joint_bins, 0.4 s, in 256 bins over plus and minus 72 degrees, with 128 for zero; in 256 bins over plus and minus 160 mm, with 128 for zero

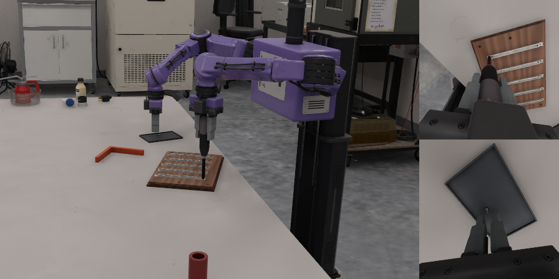R joints 105 68 58 110 -66 -85 82, 461 -321 35, 0 0 -100, 29 96 0, 11. L joints 113 54 70 111 70 102 -123, 471 211 163, 0 1 -100, 57 -82 0, 32. Torso joints 674. Base. Camera 1130 1771 667, -38 -88 -29, -92 39 4

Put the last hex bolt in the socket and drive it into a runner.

128 128 128 128 128 128 128 31 128 128 128 128 128 128 128 59 128 128 128 128
